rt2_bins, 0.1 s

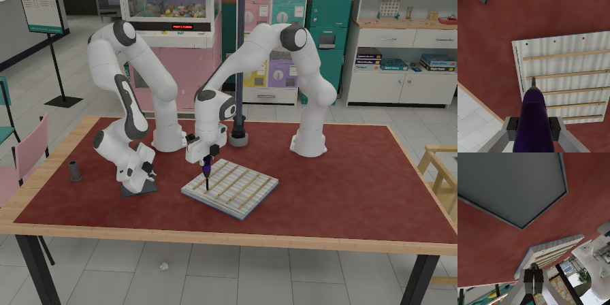R 469 -340 84, -27 58 -77, -89 15 43, 2. L 472 -108 180, -3 -3 -100, -81 59 1, 35. Camera 1731 66 973, -86 -6 -51, -7 100 0

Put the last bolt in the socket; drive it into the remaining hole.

0 128 133 129 126 146 110 255 128 128 128 128 128 128 174
